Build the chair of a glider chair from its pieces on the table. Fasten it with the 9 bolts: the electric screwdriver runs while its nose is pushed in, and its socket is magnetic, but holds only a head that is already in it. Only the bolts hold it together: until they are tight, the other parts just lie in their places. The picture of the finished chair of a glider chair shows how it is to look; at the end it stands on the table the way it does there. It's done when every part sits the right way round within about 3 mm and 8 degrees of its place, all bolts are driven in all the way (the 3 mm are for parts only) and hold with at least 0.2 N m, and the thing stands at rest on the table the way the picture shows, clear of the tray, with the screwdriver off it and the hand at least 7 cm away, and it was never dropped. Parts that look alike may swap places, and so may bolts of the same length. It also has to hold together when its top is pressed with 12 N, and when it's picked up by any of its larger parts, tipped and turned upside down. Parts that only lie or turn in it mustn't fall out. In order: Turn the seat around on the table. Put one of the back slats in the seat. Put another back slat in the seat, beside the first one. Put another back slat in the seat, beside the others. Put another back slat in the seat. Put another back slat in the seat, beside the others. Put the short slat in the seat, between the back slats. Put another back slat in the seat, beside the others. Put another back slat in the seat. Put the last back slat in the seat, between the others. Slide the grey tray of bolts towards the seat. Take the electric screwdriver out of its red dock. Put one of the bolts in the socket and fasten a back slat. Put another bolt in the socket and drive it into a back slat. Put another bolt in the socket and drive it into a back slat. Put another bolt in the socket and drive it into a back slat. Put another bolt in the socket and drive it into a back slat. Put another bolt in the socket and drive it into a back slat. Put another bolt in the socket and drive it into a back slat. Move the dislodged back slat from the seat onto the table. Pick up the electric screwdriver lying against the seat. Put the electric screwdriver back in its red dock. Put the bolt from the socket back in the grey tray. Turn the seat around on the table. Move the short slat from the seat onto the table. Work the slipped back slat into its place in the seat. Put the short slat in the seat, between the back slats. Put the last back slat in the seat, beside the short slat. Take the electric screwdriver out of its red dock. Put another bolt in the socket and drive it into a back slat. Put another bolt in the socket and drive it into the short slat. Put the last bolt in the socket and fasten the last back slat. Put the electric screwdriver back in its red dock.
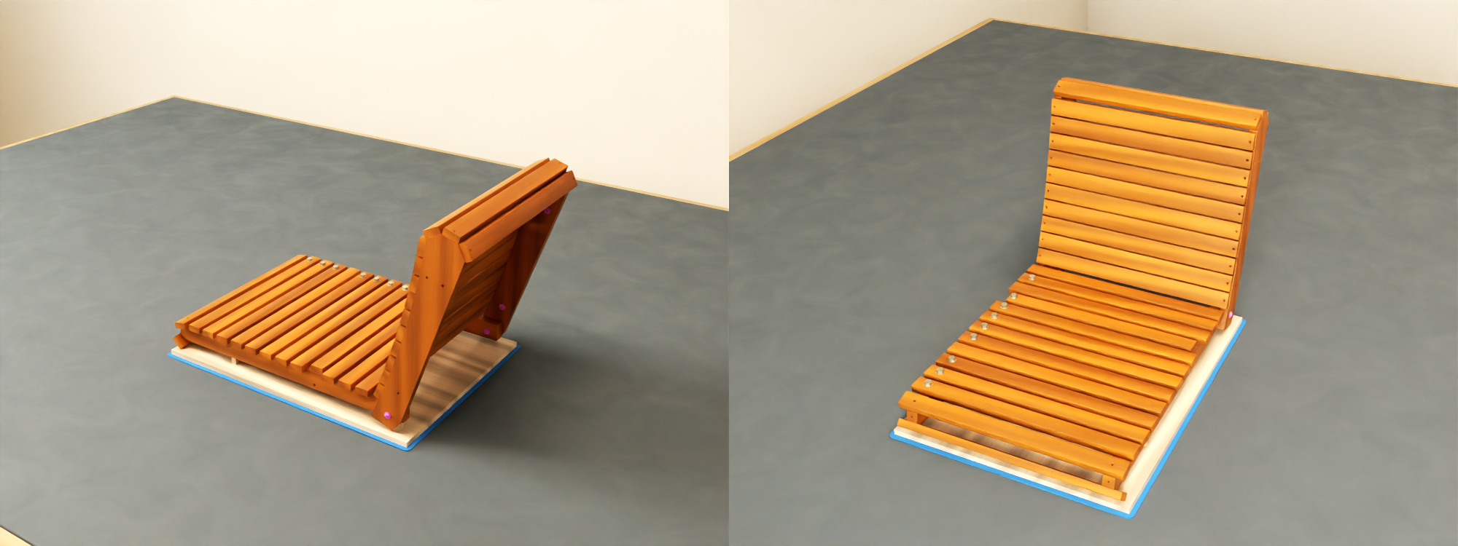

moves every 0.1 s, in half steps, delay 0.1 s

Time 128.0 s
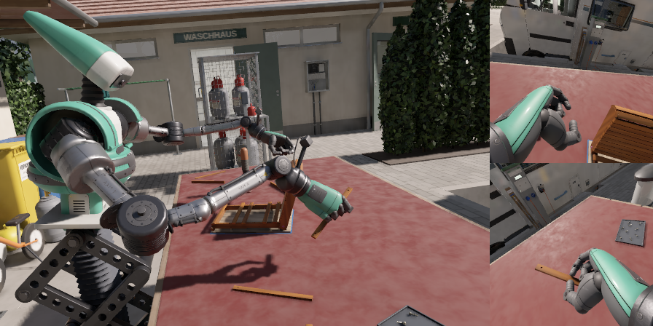C513 R556585461540562568571525435002t518534607i519557608m507544565r490542557l478541552e447564403 L537572574520567428405495469013t517473606i517433608m506457574r490460566l478461559e420545611

R460436569541474481500 L495460435453502488500
R460438569541474481500e480508487 L495460435452502485500
R457438572541474481500 L495460435452502485500
R457436572540474483500 L493460433451502487500
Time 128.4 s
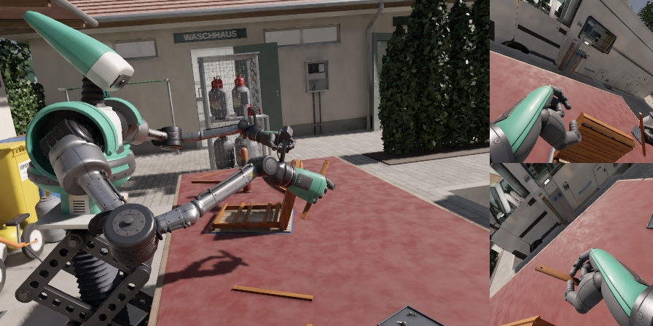C513 R546570478531532589586531459002t518534607i519557608m507544565r490542557l478541552e440567399 L536561559523534409404494473013t517473607i518433608m506457574r490460566l478461559e418552610

R457436572540474483500 L495462435453502488500
R460436572541474481500 L496464433453502488500
R462436573541474481500 L497464436454502487500
R462438576541474481500 L496464437456502488500
